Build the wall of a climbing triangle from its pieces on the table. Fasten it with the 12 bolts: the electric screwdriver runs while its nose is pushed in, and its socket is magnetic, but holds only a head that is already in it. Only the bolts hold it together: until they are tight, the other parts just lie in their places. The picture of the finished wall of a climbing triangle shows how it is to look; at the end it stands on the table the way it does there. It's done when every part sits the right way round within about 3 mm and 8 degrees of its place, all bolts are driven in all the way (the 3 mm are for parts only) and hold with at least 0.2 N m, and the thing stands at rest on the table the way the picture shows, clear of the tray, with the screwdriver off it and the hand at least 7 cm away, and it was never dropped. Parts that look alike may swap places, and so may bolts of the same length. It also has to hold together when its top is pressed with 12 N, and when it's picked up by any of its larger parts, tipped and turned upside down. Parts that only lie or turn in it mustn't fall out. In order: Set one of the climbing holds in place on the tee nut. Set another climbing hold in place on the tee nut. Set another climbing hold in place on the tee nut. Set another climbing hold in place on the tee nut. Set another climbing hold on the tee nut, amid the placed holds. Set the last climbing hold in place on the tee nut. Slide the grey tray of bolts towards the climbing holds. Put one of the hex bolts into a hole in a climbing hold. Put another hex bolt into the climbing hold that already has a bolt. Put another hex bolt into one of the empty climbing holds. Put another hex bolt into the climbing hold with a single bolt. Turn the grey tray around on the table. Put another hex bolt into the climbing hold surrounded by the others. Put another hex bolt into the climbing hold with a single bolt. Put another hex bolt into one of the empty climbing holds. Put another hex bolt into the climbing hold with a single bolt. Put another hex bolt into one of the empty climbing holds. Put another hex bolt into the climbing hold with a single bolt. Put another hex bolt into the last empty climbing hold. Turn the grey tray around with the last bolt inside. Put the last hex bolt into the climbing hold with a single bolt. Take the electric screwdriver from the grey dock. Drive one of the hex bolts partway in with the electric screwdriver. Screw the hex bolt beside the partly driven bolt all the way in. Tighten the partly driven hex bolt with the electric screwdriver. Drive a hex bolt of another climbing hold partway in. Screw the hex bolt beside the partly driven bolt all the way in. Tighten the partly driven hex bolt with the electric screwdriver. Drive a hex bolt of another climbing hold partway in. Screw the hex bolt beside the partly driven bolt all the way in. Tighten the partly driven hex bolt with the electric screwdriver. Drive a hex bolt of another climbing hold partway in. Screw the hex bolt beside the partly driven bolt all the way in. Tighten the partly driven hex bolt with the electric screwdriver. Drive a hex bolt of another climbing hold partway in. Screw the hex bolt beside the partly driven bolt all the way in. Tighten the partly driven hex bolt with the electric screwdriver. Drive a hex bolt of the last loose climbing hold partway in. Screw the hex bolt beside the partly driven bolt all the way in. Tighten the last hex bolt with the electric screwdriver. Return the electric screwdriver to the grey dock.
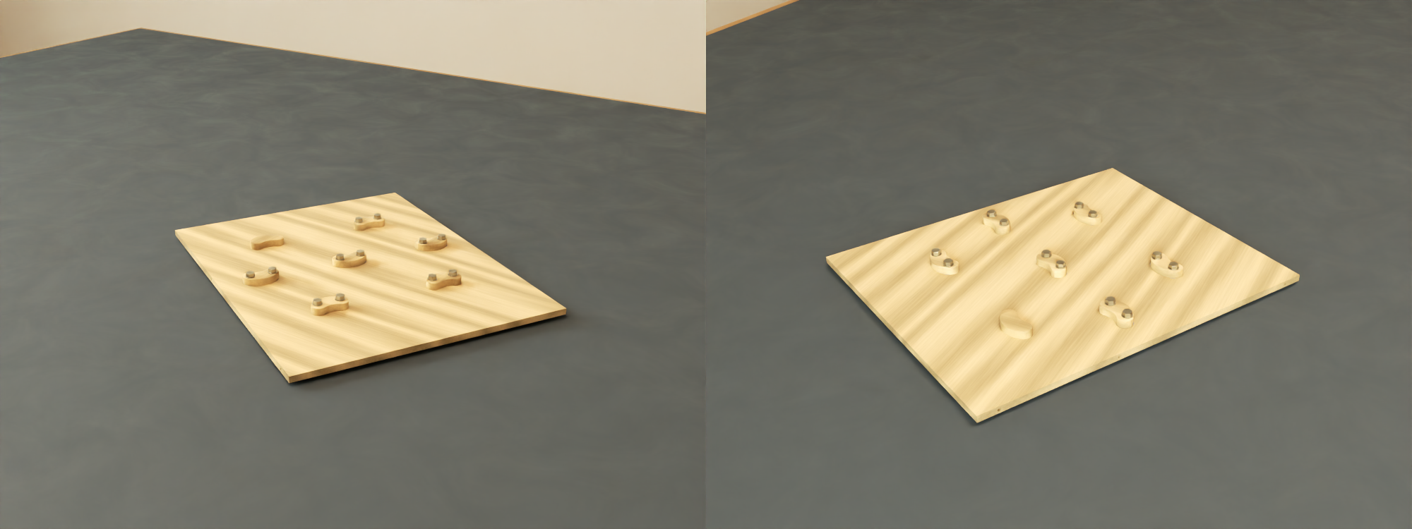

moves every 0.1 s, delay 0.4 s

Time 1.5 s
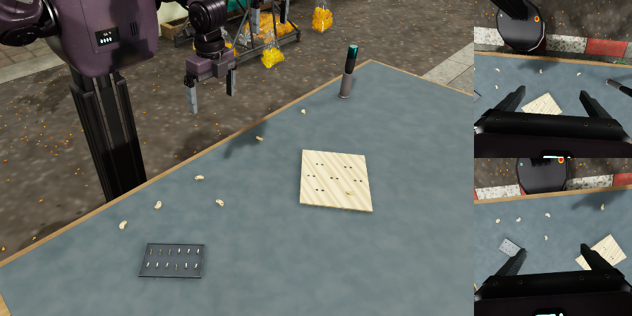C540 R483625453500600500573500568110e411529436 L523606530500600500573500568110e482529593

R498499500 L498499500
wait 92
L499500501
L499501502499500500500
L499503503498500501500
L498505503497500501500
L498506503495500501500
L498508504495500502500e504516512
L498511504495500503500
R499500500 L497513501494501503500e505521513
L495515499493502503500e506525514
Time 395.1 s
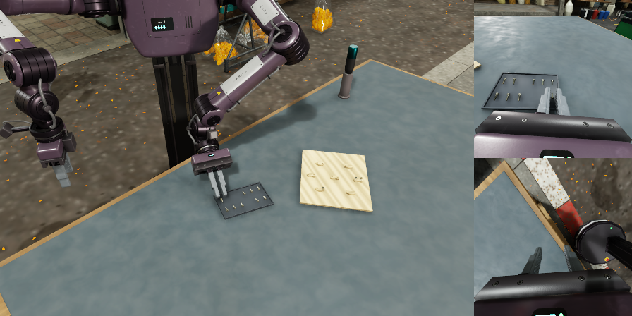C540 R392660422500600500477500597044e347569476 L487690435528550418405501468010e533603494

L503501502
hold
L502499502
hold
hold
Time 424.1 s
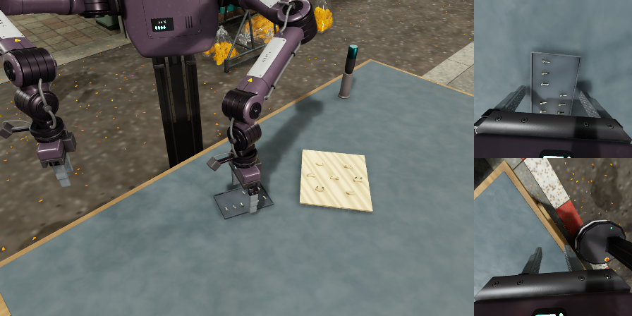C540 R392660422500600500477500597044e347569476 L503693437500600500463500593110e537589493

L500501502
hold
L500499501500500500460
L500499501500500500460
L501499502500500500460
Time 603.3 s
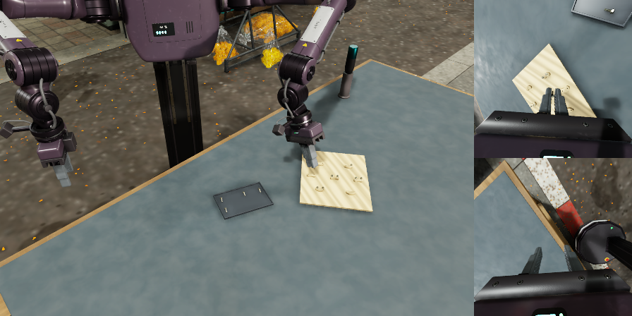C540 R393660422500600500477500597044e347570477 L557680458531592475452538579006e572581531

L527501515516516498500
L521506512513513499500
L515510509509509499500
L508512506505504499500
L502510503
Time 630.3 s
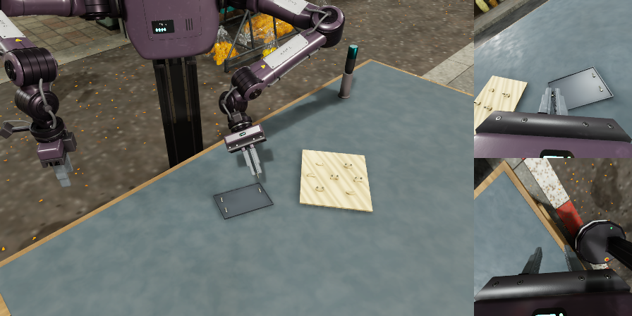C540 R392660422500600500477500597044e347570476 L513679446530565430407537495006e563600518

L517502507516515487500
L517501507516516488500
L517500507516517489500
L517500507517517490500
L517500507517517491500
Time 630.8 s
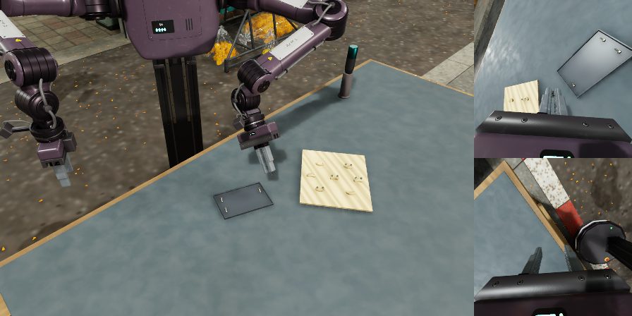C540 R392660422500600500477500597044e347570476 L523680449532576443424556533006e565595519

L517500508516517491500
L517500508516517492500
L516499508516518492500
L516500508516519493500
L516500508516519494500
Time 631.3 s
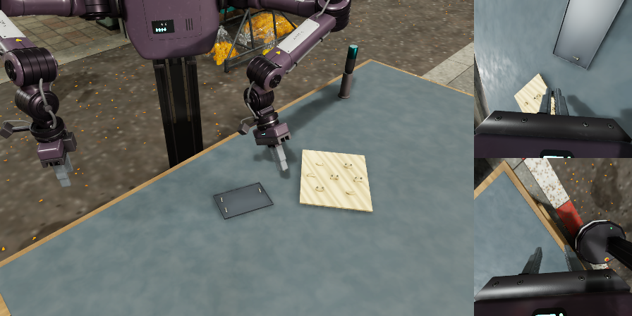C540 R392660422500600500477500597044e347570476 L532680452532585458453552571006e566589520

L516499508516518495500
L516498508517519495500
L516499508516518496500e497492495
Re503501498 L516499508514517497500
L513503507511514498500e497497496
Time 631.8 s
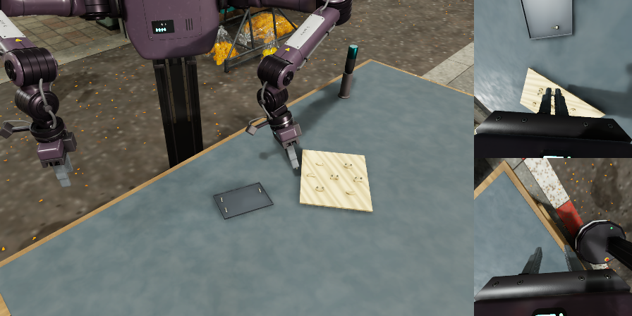C540 R392660422500600500477500597044e347570476 L541681456533591474489531594006e567586521

Re502504499 L510509506509510499500
L505509502506507499500
L502513503
L501511502
hold
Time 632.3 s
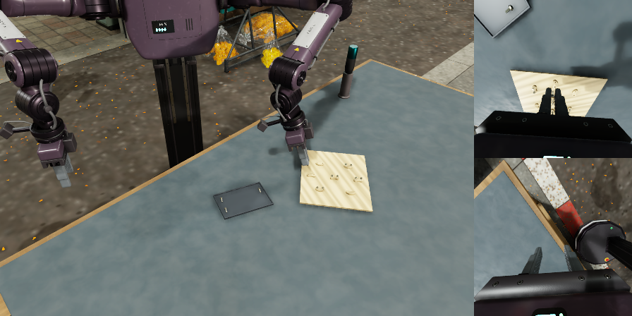C540 R392660422500600500477500597044e347571477 L550682461533594490522503598006e566583520

hold
hold
hold
hold
hold
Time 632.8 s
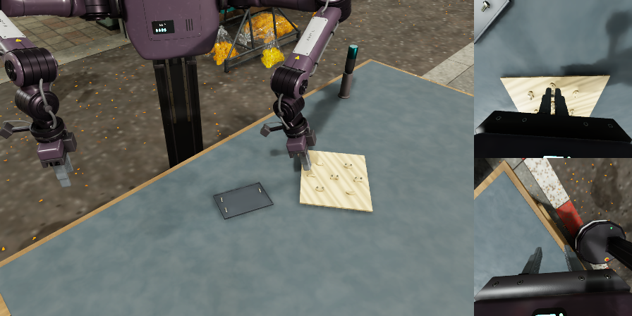C540 R393660422500600500477500597044e347570476 L551686461533594493528498596006e565584518

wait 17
L500501502
L499504502
L499507502
L499507501
L499507501500501500500
L499505501
L500503501
hold
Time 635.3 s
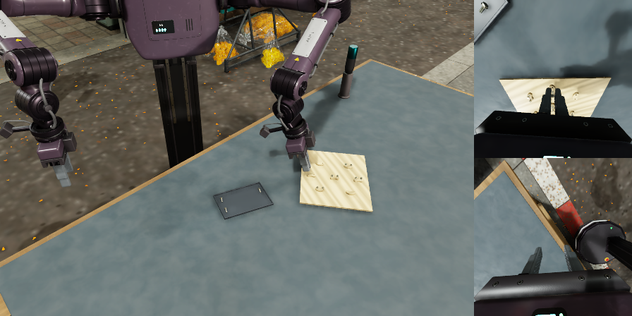C540 R393660422500600500477500597044e347570476 L551688461533594493528498596006e565584518

L500502501
hold
hold
hold
hold
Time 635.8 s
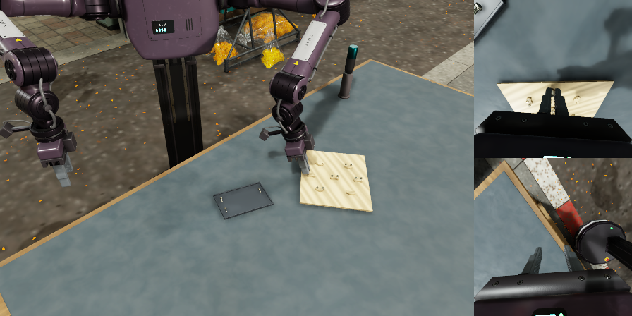C540 R392660422500600500477500597044e347570476 L550690461533594492529498596006e564586517

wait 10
L500500501
L500499501
hold
L500499500
L500500501
L500501501
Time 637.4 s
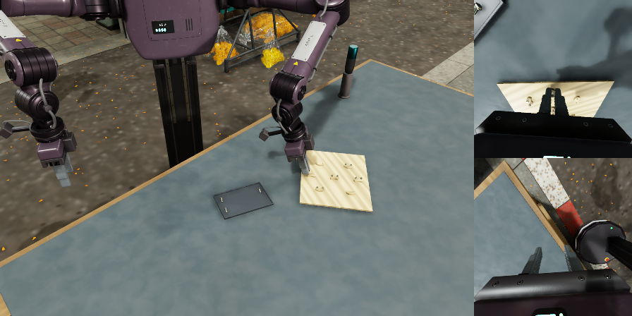C540 R392660422500600500477500597044e347570476 L550690461533594492529498596006e564586517

hold
L500501501
hold
hold
hold
hold
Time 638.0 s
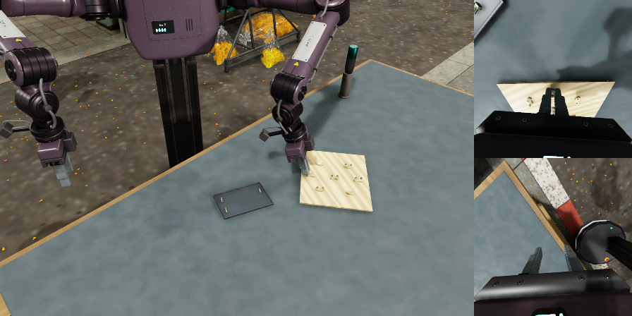C540 R393660422500600500477500597044e347570476 L550691461533594492529498596006e564586517

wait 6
L501500501
L501501501
L501502501
L500502501
L500502501
hold
L500501501
hold
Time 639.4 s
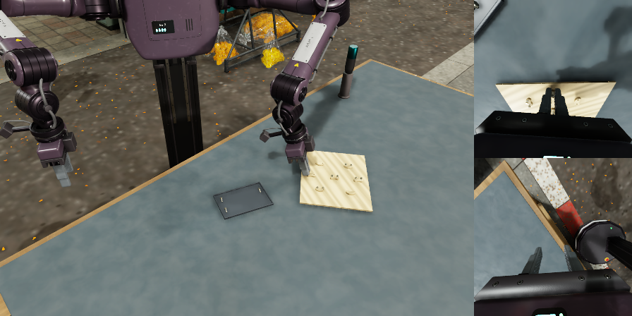C540 R393660422500600500477500597044e347570476 L551692461533594492529498596006e564586517

hold
hold
hold
hold
hold
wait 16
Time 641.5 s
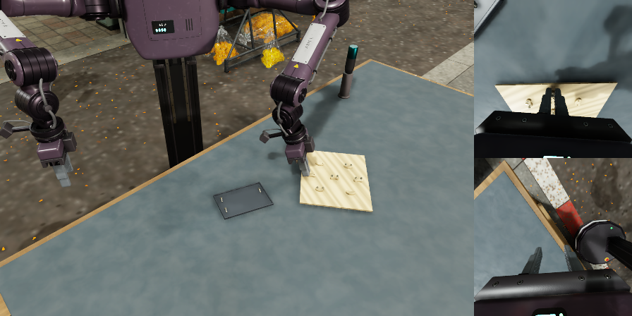C540 R392660422500600500477500597044e347570476 L551692461533594492529498596006e564586517

hold
hold
hold
hold
hold
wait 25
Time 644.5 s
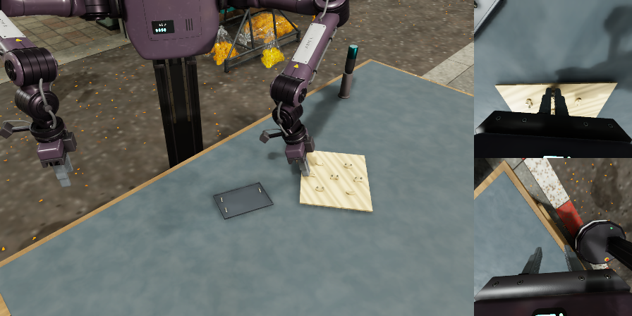C540 R392660422500600500477500597044e347570476 L551692461533594492529498596006e564586517

hold
hold
hold
L500500501500500501504
hold
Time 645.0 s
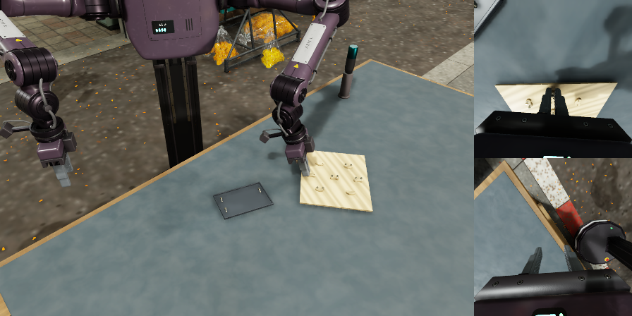C540 R392660422500600500477500597044e347570476 L551692461533594492529498596006e564586517

L500499501
L500494501
L500486501500499500500
L498476500499498500500
L494472498496496500500
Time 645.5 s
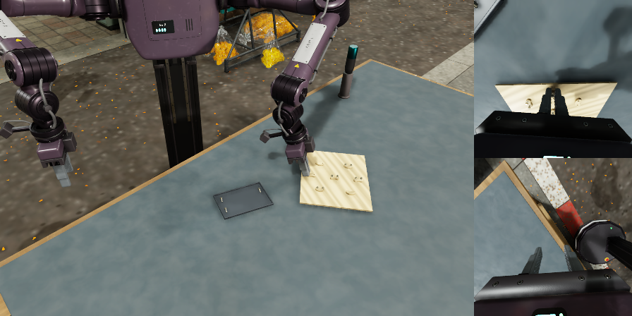C540 R393660422500600500477500597044e347570476 L551692461533594492529498596007e564586517

L489480497493492502500
L484490495490487503500
L479495492486483504500
L474498491484481505500
L474499491483480506500
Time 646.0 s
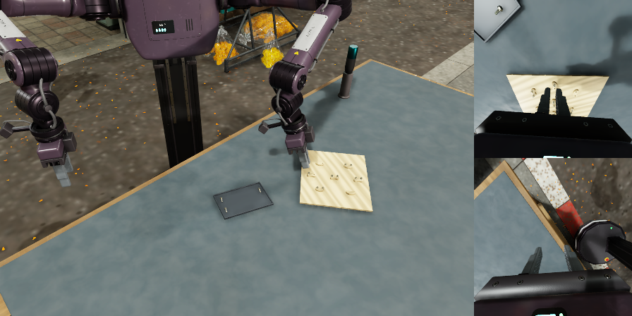C540 R393660422500600500477500597044e347570476 L549682460532594490524502597010e566583519

L474499492483480508500
L475498492483480509500
L476498492483480509500
L475500491484481510500
L473502490484481511500
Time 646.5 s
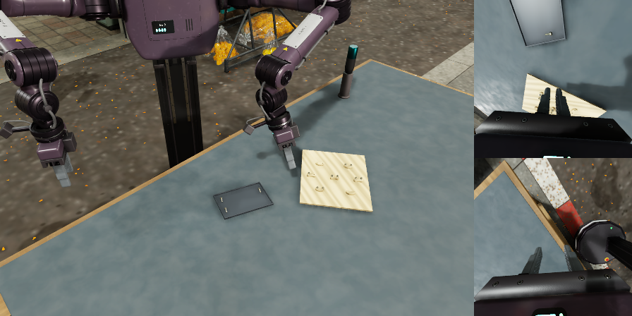C540 R392660422500600500477500597044e347570476 L536680455530592474489530595010e565585518

L474501489484481511500
L474499489484482512500
L475497491484482513500
L476497492485482514500
L476498491485483515500
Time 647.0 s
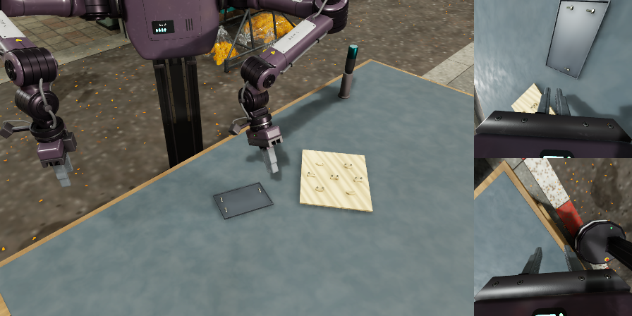C540 R392660422500600500477500597044e347570476 L522681450526586457449550570010e564590516

L475499491484484515500
L475498491485484516500
L475497491485484517500
L474497491485485517500
L474498492486486517500
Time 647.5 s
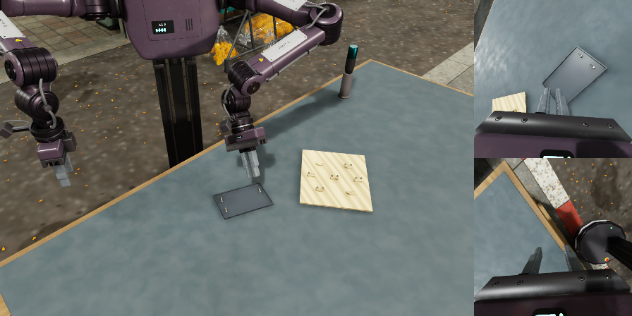C540 R392660422500600500477500597044e347570476 L508680444522577441418548532010e560597513

L475498493486487517500
L477500493487488517500
L481506494490491514500
L486512495492494511500
L493517497495497506500
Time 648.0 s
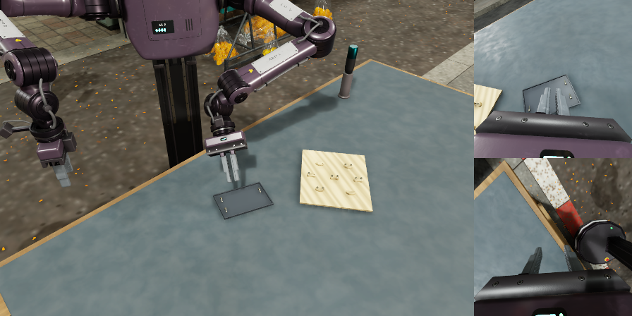C540 R392660422500600500477500597044e347570476 L493679438518564425402519492010e555606510

L498519499498499503500
L500517500
L501512501
L501506501
hold
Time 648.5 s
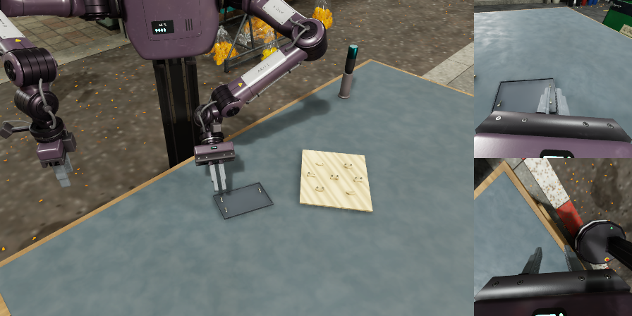C540 R392660422500600500477500597044e347570476 L486686435517558420402501480010e549604504

hold
hold
hold
hold
hold
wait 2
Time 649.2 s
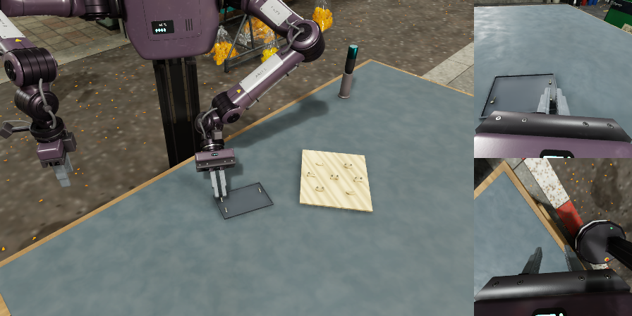C540 R392660422500600500477500597044e347570476 L486690435516558420402500480010e546604501

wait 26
L500500502
L501502504
L501504505
L501504504
L502503502
L503501501500500499500
L503500501
hold
L503500501
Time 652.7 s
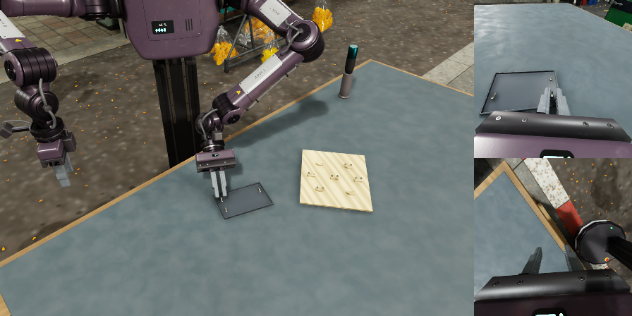C540 R392660422500600500477500597044e347570476 L487692436516558420402500480010e546604501

L502500501
hold
L499501502
L500502502
L500502501
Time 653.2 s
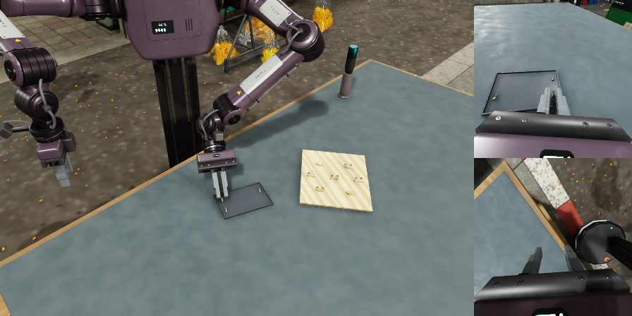C540 R392660422500600500477500597044e347570476 L488692436517557420402501480010e546604501

hold
hold
hold
hold
hold
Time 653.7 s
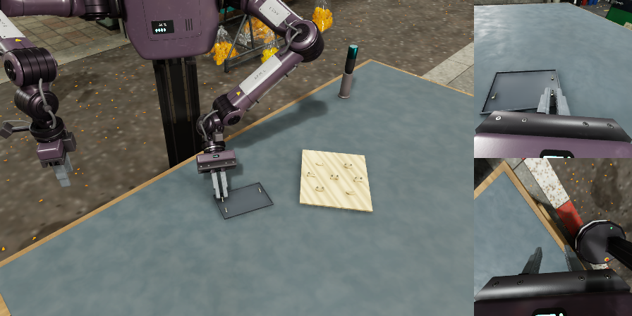C540 R392660422500600500477500597044e347570476 L487693436517557420402500480010e545604501

hold
hold
L502501501500500500497
hold
L501501502
hold
L501501502500500500497
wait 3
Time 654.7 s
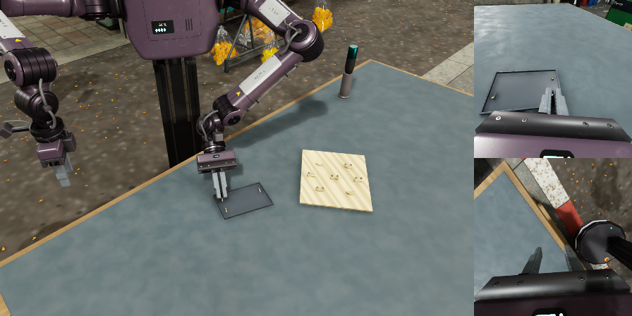C540 R392660422500600500477500597044e347570476 L487693436517557419402500480007e545604500

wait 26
L501498501
L501492502
L502481501501499501500
L503470501501499502500
L508470502501497506500
L515479505502495511500
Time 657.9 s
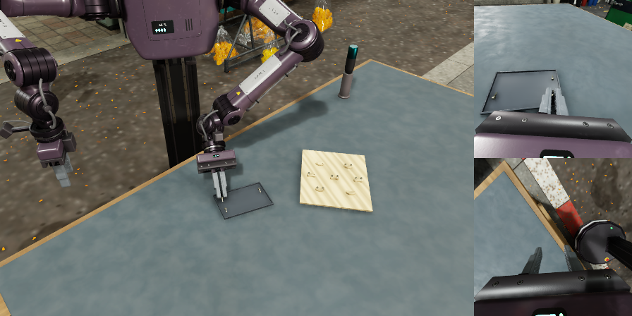C540 R392660422500600500477500597044e347570476 L487692436517557419402500480006e545604500

L521489508504492516500
L525495509505489520500e526503533
L528499511505487522500
L528500511506487523500
L528502511507486522500
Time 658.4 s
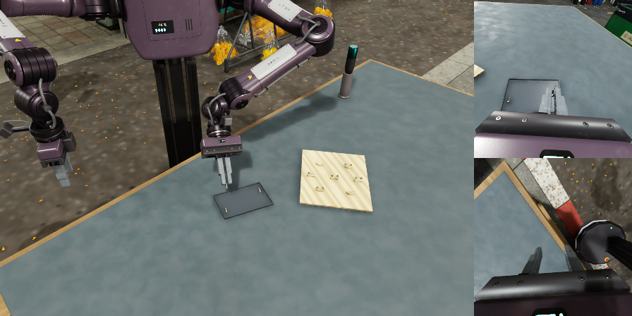C540 R392660422500600500477500597044e347570476 L493679438513563423405486472006e559605514

L528501511508485521500
L528501511508485521500
L529501512509485521500
L529501512509484520500
L530500511510483519500
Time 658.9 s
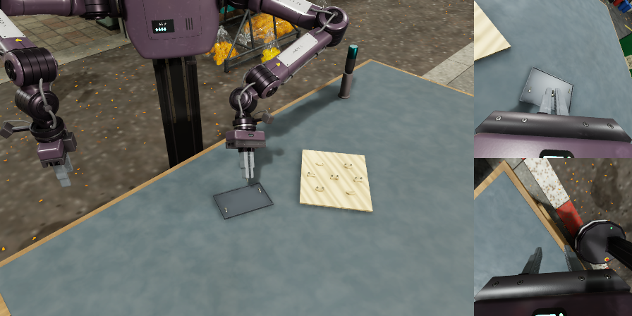C540 R393660422500600500477500597044e347569476 L507680443504574433426457448006e568605529

L530500510510483518500
L529500510511483518500
L528500511512483518500
L528499511512483517500
L528499510512482516500
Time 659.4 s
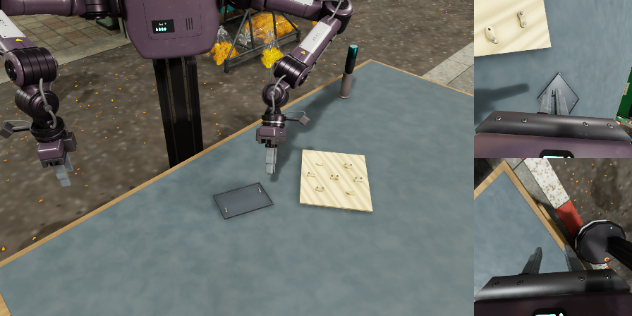C540 R393660422500600500477500597044e347569476 L525680449491584447470447421006e575600545

L528499510513482515500
L528499510514482514500
L529499511514482513500
L528499511514482513500
L525498510514483512500e499497491
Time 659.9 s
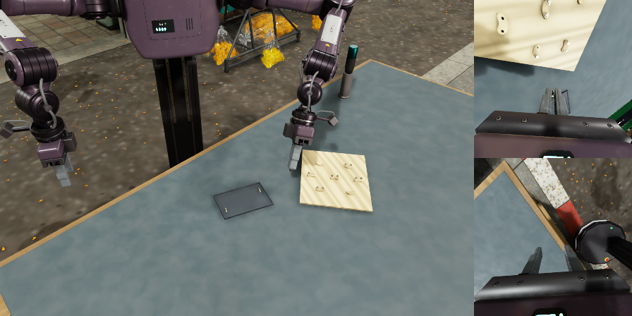C540 R393660422500600500477500597044e347569476 L539680454479590461510462408006e576597550

L520501508512486509500
L515508507509489506500
L509514506506493504500
L504515503503497502500
L500510501
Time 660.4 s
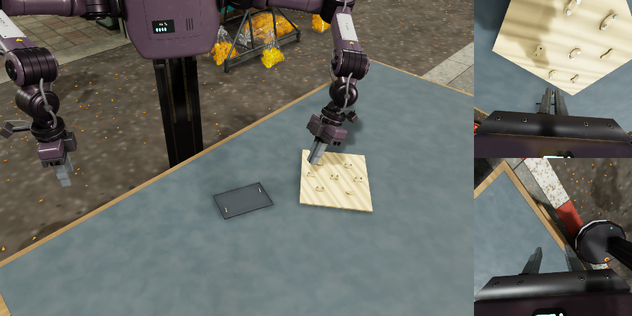C540 R393660422500600500477500597044e347570476 L554680460467591476547494412006e576596549

L499504501
hold
L499499501
hold
hold
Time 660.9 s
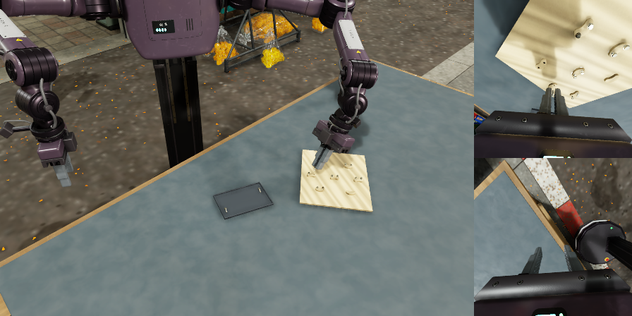C540 R393660422500600500477500597044e347570476 L557686461464591480555504416006e575598546

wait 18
L499500501
L499503500
L499506500
L500507500
L500506500
L499504501
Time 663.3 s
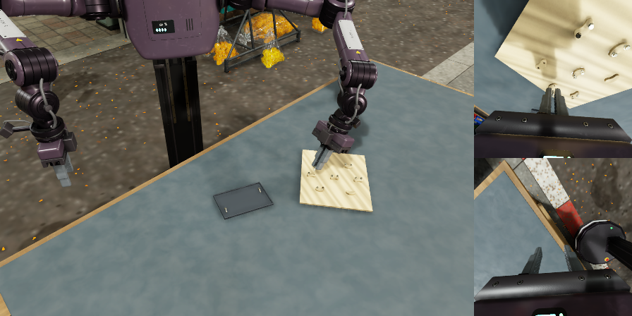C540 R393660422500600500477500597044e347570476 L557687461464591480555503416006e575598546

L499502501
L500501501
L500501501
hold
hold
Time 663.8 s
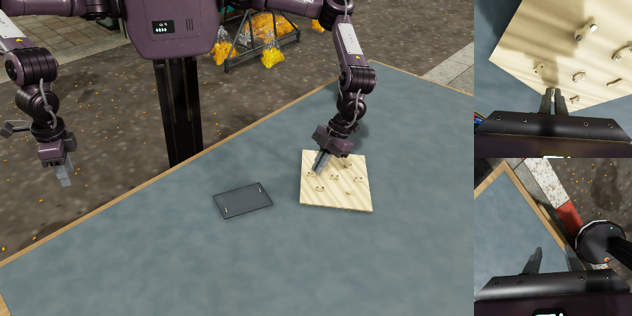C540 R393660422500600500477500597044e347570476 L557690461464591480555503416006e575600545

hold
hold
hold
hold
hold
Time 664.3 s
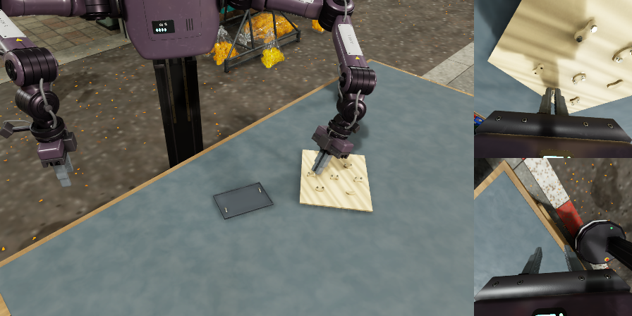C540 R393660422500600500477500597044e347570476 L558691461464591480555503416006e575600544

hold
hold
hold
L499500500
L499501500
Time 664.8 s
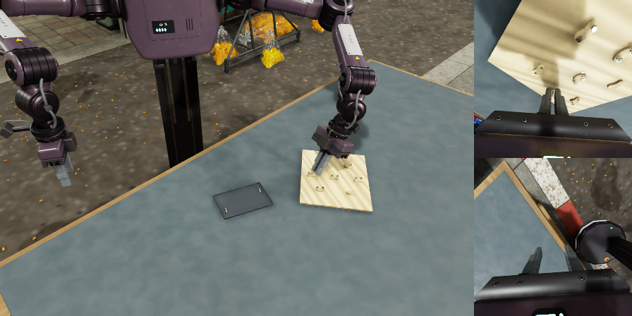C540 R393660422500600500477500597044e347570476 L558691461464591480555503416006e575600544

L500502501
L500502501
L499501500
L499501500
hold
